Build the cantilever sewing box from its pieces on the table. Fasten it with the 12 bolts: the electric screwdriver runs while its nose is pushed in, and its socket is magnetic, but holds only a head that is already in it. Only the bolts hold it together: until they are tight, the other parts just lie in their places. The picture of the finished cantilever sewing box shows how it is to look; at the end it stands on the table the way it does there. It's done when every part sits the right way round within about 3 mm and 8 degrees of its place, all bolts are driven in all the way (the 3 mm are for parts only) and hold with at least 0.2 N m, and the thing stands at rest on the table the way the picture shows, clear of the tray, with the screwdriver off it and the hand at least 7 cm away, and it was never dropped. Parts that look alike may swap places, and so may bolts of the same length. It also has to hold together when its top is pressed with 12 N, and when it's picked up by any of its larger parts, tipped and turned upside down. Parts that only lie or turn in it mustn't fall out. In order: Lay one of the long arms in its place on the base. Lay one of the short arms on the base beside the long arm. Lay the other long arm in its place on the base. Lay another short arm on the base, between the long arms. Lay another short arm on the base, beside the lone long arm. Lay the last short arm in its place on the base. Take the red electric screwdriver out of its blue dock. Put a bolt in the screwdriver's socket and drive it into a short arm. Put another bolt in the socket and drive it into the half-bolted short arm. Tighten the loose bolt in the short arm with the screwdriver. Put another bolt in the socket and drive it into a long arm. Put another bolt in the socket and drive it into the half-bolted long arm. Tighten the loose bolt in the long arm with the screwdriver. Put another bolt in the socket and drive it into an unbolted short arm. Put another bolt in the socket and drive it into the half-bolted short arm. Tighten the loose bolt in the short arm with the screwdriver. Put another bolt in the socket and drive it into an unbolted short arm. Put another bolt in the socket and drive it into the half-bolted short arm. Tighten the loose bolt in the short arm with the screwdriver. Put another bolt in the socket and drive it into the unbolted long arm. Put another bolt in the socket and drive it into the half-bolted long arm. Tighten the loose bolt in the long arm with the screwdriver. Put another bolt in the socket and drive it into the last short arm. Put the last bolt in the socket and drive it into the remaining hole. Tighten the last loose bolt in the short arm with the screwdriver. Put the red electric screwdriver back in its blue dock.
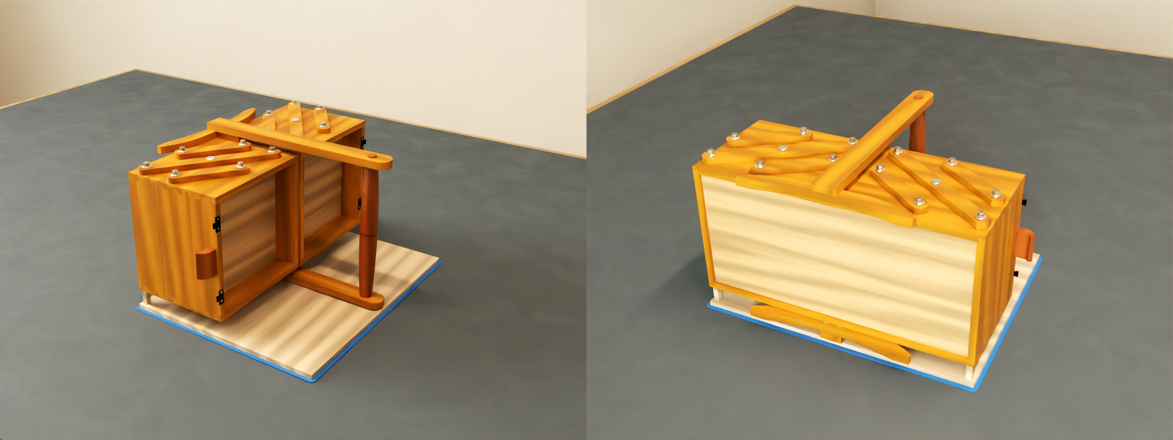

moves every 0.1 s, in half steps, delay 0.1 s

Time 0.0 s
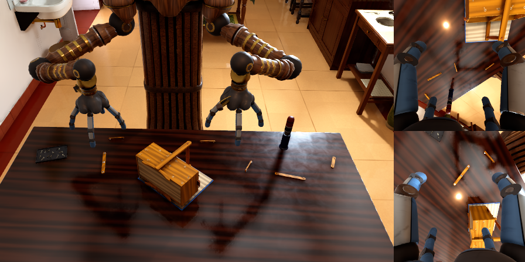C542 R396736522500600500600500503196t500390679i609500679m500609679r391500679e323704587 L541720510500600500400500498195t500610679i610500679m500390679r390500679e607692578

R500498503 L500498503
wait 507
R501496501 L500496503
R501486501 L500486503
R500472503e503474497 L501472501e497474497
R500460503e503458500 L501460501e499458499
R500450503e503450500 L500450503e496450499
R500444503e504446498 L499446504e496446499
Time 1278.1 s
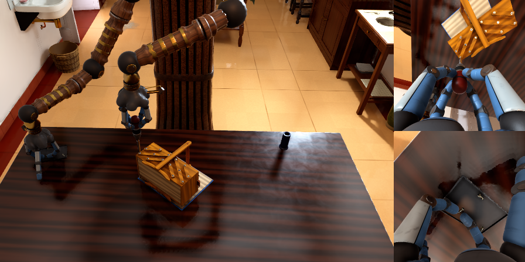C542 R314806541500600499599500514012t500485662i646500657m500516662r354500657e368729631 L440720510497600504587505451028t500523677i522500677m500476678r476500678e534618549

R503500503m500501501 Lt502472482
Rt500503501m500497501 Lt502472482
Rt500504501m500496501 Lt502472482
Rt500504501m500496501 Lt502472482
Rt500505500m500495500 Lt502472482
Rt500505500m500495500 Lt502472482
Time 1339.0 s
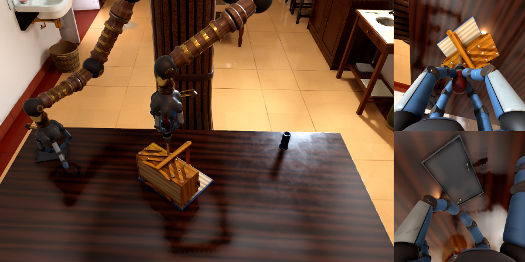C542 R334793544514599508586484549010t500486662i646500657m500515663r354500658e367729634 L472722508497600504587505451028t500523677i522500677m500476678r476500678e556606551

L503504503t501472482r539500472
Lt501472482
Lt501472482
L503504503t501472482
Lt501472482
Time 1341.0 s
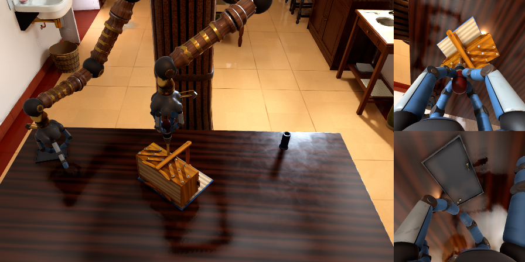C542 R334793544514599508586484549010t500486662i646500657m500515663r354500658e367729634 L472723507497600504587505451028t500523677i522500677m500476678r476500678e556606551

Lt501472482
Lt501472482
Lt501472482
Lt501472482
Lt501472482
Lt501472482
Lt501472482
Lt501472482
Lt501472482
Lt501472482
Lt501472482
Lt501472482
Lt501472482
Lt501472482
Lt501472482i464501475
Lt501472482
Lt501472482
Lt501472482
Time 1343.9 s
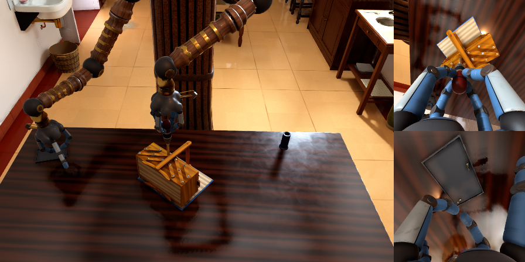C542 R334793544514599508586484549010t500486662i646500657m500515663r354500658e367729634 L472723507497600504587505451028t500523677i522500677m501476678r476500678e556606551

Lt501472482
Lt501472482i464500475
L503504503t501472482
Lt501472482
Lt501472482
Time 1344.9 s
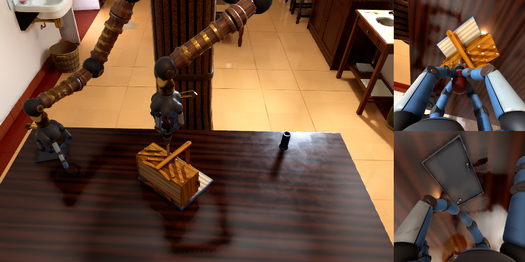C542 R334793544514599508586484549010t500486662i646500657m500515663r354500658e367729634 L472723507497600504587505451028t500523677i522500677m500476678r476500678e556606551

Lt501472482
L503504503t501472482
Lt501472482
Lt501472482
Lt501472482
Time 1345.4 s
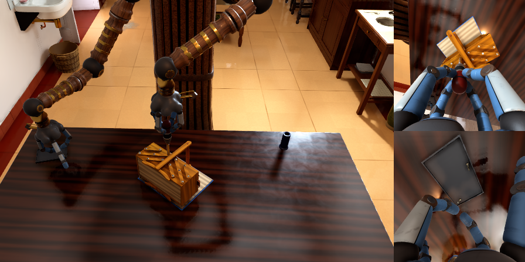C542 R334793544514599508586484549010t500486662i646500657m500515663r354500658e367729634 L472724507497600504587505451028t500523677i522500677m500476678r476500678e556606551

Lt501472482
L503504503t501472482
Lt501472482
Lt501472482
Lt501472482i466504476m505542470r540497472
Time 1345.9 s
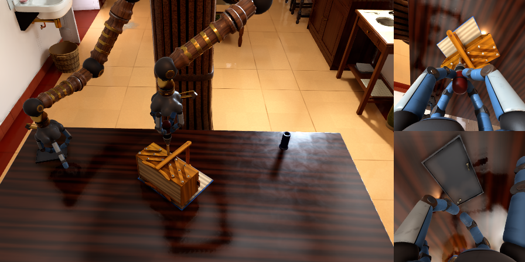C542 R334793544514599508586484549010t500486662i646500657m500515663r354500658e367729634 L472724508497600504587505452028t500523677i520496677m495476678r474504678e556606551

L501504501t501472482i468507477m509542470r541493472
Lt501472482i468507477r542493471
Lt501472482i466504476r540497472
Lt501472482i464502475
Lt501472482m499542470r538500473
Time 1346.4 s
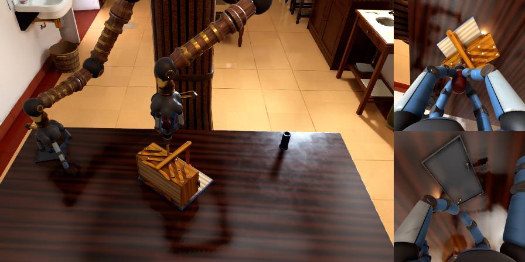C542 R334793544514599508586484549010t500486662i646500657m500515663r354500658e367729634 L472724507497600504587505451028t500523677i523501677m503476678r477499677e556607551

Lt501472482
Lt501472482m498542470
Lt501472482i463500475
Lt501472482r538501473
Lt501472482
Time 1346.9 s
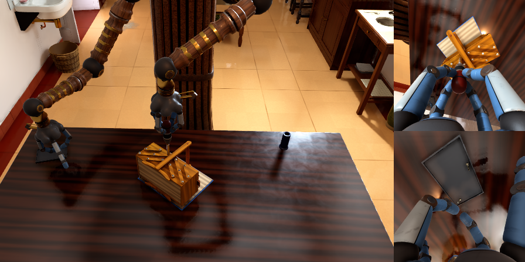C542 R334793544514599508586484549010t500486662i646500657m500515663r354500658e367729634 L472724507497600505587505451028t500523677i523500677m502476678r477499677e555607551

Lt501472482
Lt501472482
Lt501472482
Lt501472482
L503498503t501472482
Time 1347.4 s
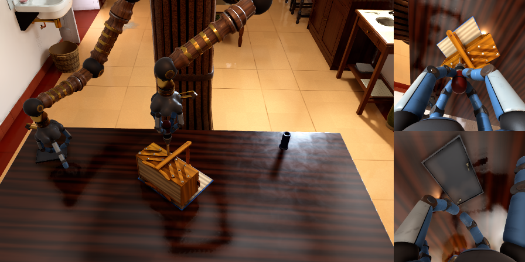C542 R334793544514599508586484549010t500486662i646500657m500515663r354500658e367729634 L472724507497600505587505451028t500523677i523500677m502476678r477499678e555607551

L503494503t501472482
L503492503t501472482
L502490504t501472482m498542470
L502486504t501472481
L503482503t501472481
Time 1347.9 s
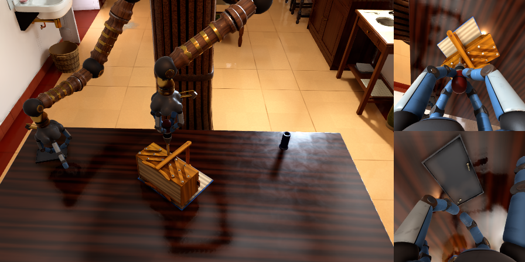C542 R334793544514599508586484549010t500486662i646500657m500515663r354500658e367729634 L472723508497600505587505451028t500523677i523500677m501476678r477499678e556606551

L503484503t501472482
L503486503t501472482
Lt501472482
L501494501t501472481i463500474
Lt501472481
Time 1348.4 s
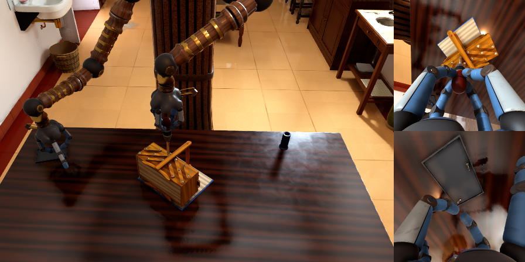C542 R334793544514599508586484549010t500486662i646500657m500515663r354500658e367729634 L472720508497600504587505451028t500523677i523500677m501476678r477500678e556604552

Lt501472482
Lt501472482
Lt501472482
Lt501472481
Lt502472481
Lt502472482
Lt502472482
Lt502472482
Lt502472481r538501473
Lt502472481
Lt502472482
Lt502472482
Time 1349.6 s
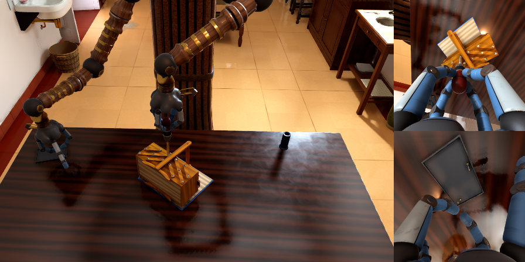C542 R334793544514599508586484549010t500486662i646500657m500515663r354500658e367729634 L472720508497600504587505451028t500523677i522500677m501476678r476500678e556604552

Lt502472482
Lt502472482
Lt502472482
Lt502472482
Lt502472482
Lt502472482
Lt502472482
Lt502472482
Lt502472482r538500474
Lt502472482
Lt502472481
Lt502472481
Lt502472481
Lt502472481
Lt502472481
Lt502472481
Lt502472481
Lt502472481
Lt502472481
Lt502472481
Lt502472481
Lt502472481
Lt502472482
Lt502472482
Lt502472482
Lt502472482
Lt502472482
Lt502472482
Lt502472482
Lt502472482
Lt502472482
Lt502472482
Lt502472482
Lt502472482
Lt502472482
Lt502472482
Lt502472482
Lt502472482
Lt502472482
Lt502472482
Lt502472482
Lt502472482
Lt502472482
Lt502472482
Lt502472482
Lt502472482
Lt502472482
Lt502472482
Lt502472482m498542470
Lt502472482
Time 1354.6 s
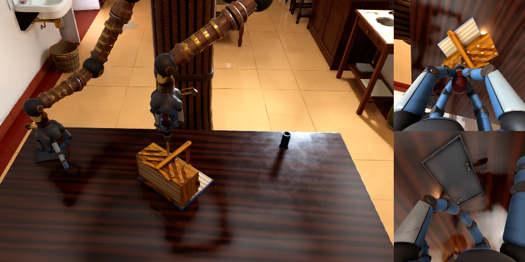C542 R334793544514599508586484549010t500486662i646500657m500515663r354500658e367729634 L472720508497600504587505451028t500523678i522500677m501476678r476500678e556604552

Lt502472482
Lt502472482
Lt502472482r538500474
Lt502472482
Lt502472482
Lt502472482
Lt502472482i463501474
Lt502472482
Lt502472482
Lt502472482
L502494504t502472482
L494482503t502472482
L483472503t502472482
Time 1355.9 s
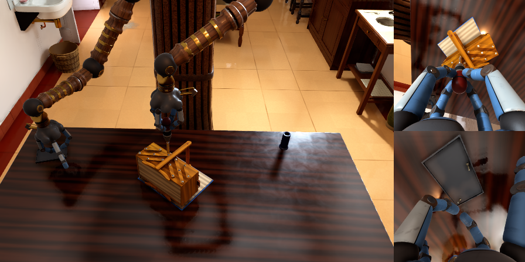C542 R334793544514599508586484549010t500486662i646500657m500515663r354500658e367729634 L472720508497600504587505451028t500523678i522500677m500476678r476500678e556604552

L458476507t502472482
L435486508t502472482r538499474
L420490510499500499500t502472482
L418490509t502472482
L425492510t502472482
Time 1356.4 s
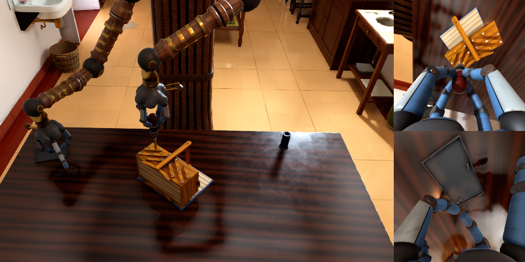C542 R334793544514599508586484549010t500486662i646500657m500515663r354500658e367729634 L455715509498600504587504451028t500523677i522500677m500476678r476500678e545604551

L437492510t502472482
L449494508t502472482
L461496507t502472482
L476500505t502472482
L489504503497500500500t502472482m499542470
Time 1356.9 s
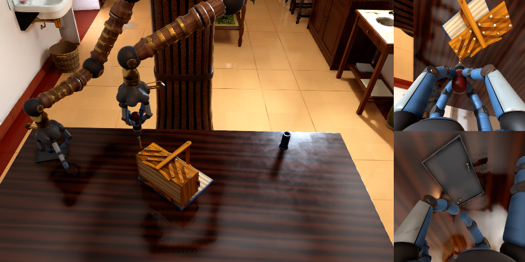C542 R334793544514599508586484549010t500486662i646500657m500515663r354500658e368729634 L440715510498600504587504451028t500523677i522500677m500476678r476500678e531608551

L497504503t502472482
Lt502472482
Lt502472482
Lt502472482
Lt502472482
Lt502472482
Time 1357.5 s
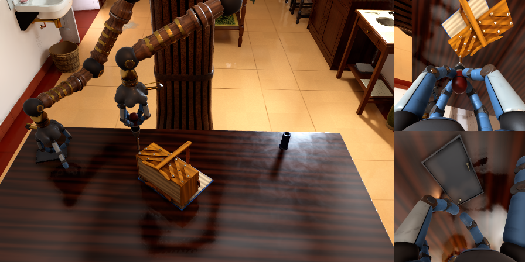C542 R334793544514599508586484549010t500486662i646500657m500515663r354500658e368729634 L439716510498600503587503451028t500523677i522500677m501476678r476500678e529608551

Lt502472482
Lt502472482
Lt502472482
Lt502472482
Lt502472482
Lt502472482
Lt502472482
Lt502472482
Lt502472482
Lt502472482
Lt502472482
Lt502472482
Lt502472482
Lt502472482
Lt502472482
Lt502472482
Lt502472482
Lt502472482
Lt502472482
Lt502472482
Lt502472482
Lt502472482
Lt502472482
Lt502472482
Lt502472482
Lt502472482
Lt502472482
Lt502472482
Lt502472482
Lt502472482
Lt502472482
Lt502472482
Lt502472482
Lt502472482
Lt502472482
Lt502472482
Lt502472482
Lt502472482r537499474
Lt502472482
Lt502472482i462502473
Lt502472482
Lt502472482
Lt502472482
Lt502472482
Lt502472482
Lt502472482
Lt502472482
Lt502472482
Lt502472482
Lt502472482
Lt502472482
Lt502472482
Lt502472482i462501473
Lt502472482
Lt502472482
Lt502472482
Lt502472482
Lt502472482
Lt502472482
Lt502472482
Lt502472482
L503500506t502472482
L503506506t502472482
L503510506t502472482
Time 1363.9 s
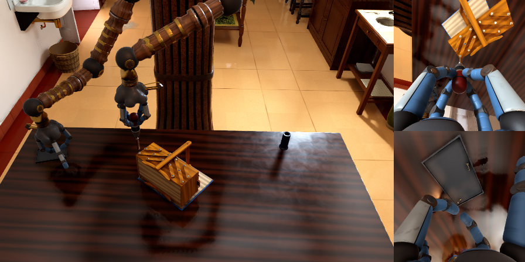C542 R334793544514599508586484549010t500486662i646500657m500515663r354500658e368729634 L439716510498600503587503451028t500523678i522500677m501476678r476500678e529608551

L503510506t502472482
L503510506t502472482
L503510503t502472482
L503506503t502472482
Lt502472482
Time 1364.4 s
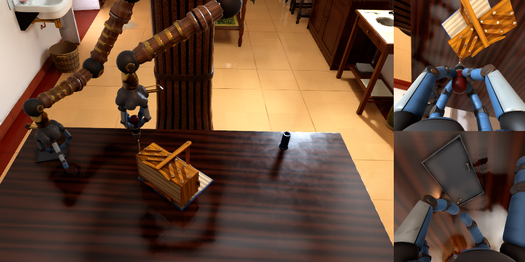C542 R334793544514599508586484549010t500486662i646500657m500515663r354500658e368729634 L439720511498600503587503451028t500523678i522500677m501476678r476500678e529611551

Lt502472482
Lt502472482
Lt502472482
Lt502472482
Lt502472482
Lt502472482
Lt502472482
Lt502472482
Lt502472482
Lt502472482r537500474
Lt502472482
Lt502472482
Lt502472482
Lt502472482
Lt502472482
Lt502472482
Lt502472482
Lt502472482
Lt502472482
Lt502472482
Lt502472482
Lt502472482
Lt502472482
Lt502472482
Lt502472482
Lt502472482
Lt502472482
Lt502472482
L504500501t502472482
L504502501t502472482
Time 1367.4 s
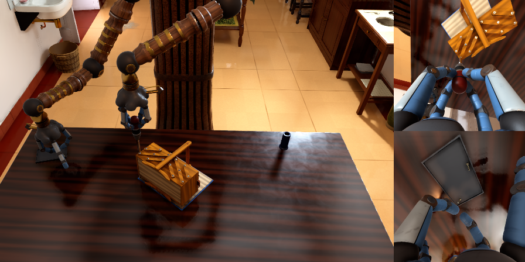C542 R334793544514599508586484549010t500486662i646500657m500515663r354500658e368729634 L439721511498600503587503451028t500523678i522500677m501476678r476500678e529611551

L503502503t502472482
L501500501t502472482
L503500503t502472482
L503502503t502472482
Lt502472482
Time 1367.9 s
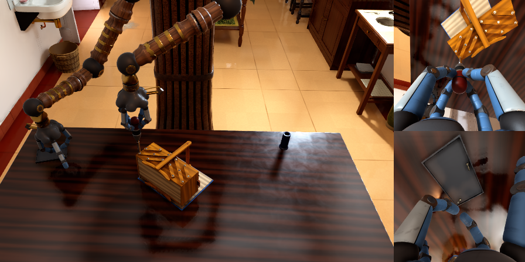C542 R334793544514599508586484549010t500486662i646500657m500515663r354500658e368729634 L439722511498600503587503451028t500523677i522500677m501476678r476500678e528611551

L503504503t502472482
Lt502472482
Lt502472482
Lt502472482
Lt502472482
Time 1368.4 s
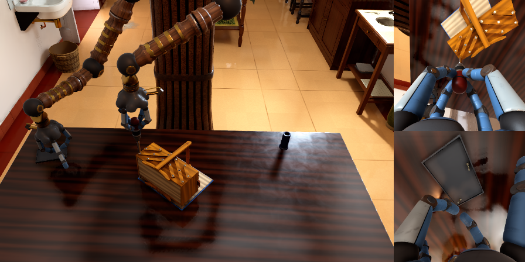C542 R334793544514599508586484549010t500486662i646500657m500515663r354500658e367729634 L439722510498600503587503451028t500523677i522500677m501476678r476500678e528612550

L503502503t502472482
Lt502472482
Lt502472482
L503502503t502472482
Lt502472482
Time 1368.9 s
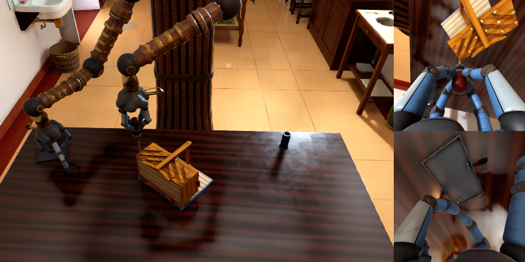C542 R334793544514599508586484549010t500486662i646500657m500515663r354500658e367729634 L439722510498600503587503451028t500523677i522500677m501476678r476500678e528612550

Lt502472482
Lt502472482
Lt502472482
L502504504t502472482
Lt502472482
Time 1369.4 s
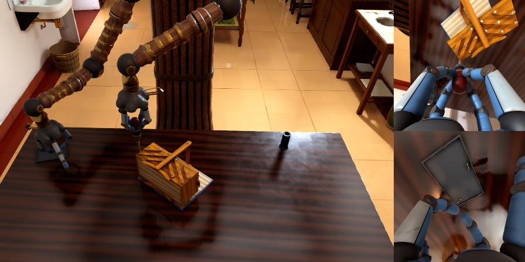C542 R334793544514599508586484549010t500486662i646500657m500515663r354500658e367729634 L439723510498600503587503451028t500523677i522500677m501476678r476500678e528612550

Lt502472482
Lt502472482r537499474
Lt502472482
Lt502472482
Lt502472482
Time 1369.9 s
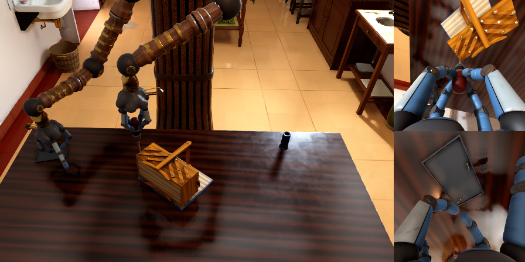C542 R334793544514599508586484549010t500486662i646500657m500515663r354500658e367729634 L439723511498600503587503451028t500523677i522500677m500476678r476500678e528612550

Lt502472482
L503504503t502472482
Lt502472482
Lt502472482
Lt502472482
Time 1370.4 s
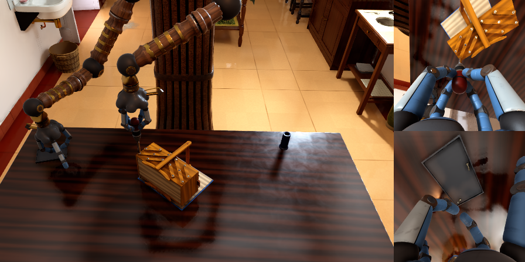C542 R334793544514599508586484549010t500486662i646500657m500515663r354500658e367729634 L439723510498600503587503451028t500523677i522500677m500476678r476500678e528612550

L504504504t502472482
Lt502472482
Lt502472482
L503504503t502472482
Lt502472482
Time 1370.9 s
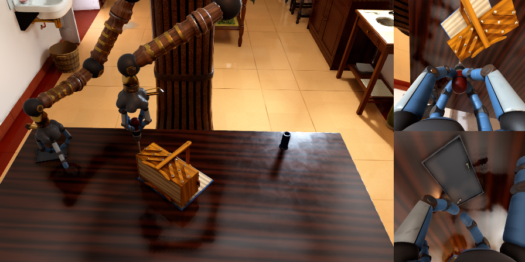C542 R334793544514599508586484549010t500486662i646500657m500515663r354500658e367729634 L439723511498600503587503451028t500523677i522500677m500476678r476500678e528612550

Lt502472482
Lt502472482
Lt502472482
Lt502472482
L502504504t502472482
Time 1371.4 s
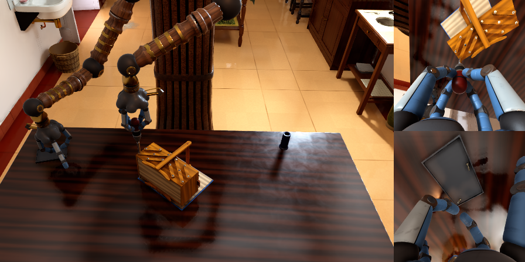C542 R334793544514599508586484549010t500486662i646500657m500515663r354500658e367729634 L439723510498600503587503451028t500523677i522500677m500476678r476500678e528612550

Lt502472481
Lt502472482
L503504503t502472482
Lt502472482
Lt502472482
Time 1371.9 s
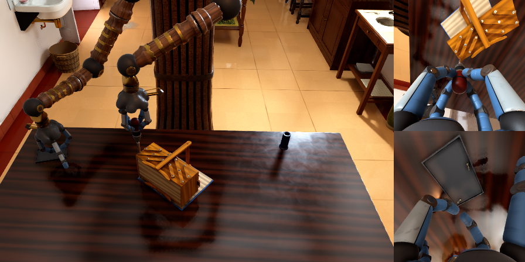C542 R334793544514599508586484549010t500486662i646500657m500515663r354500658e367729634 L439723511498600503587503451028t500523677i522500677m500476678r476500678e528612550

Lt502472482
L503504503t502472482
Lt502472482
Lt502472482
Lt502472482
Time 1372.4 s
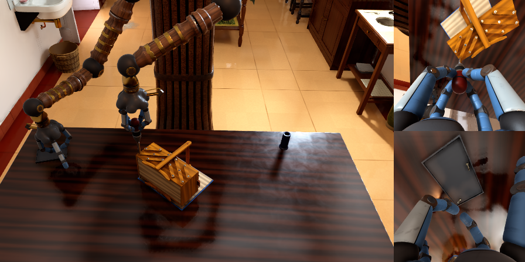C542 R334793544514599508586484549010t500486662i646500657m500515663r354500658e367729634 L439724510498600503587503451028t500523677i522500677m500476678r476500678e528612550

Lt502472481
Lt502472482i464506474m506542470r539495474
Lt502472482i467509475m510542470r540491473
Lt502472482m509542470r540492473
Lt501472482i466509475m510542470r540491473
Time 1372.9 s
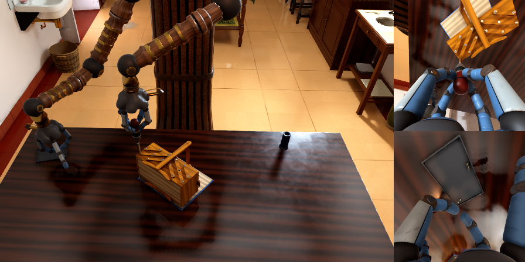C542 R334793544514599508586484549010t500486662i646500657m500515663r354500658e367729634 L439724510498600502588503452027t500523677i518495676m493476678r473505678e528612550

Lt501472482i467510475r541490473
Lt501472482i465506476
L502504504t502472482i464504475m501542470r537497474
Lt502472482i462502475m498542470r536499475
Lt502472482i462501474
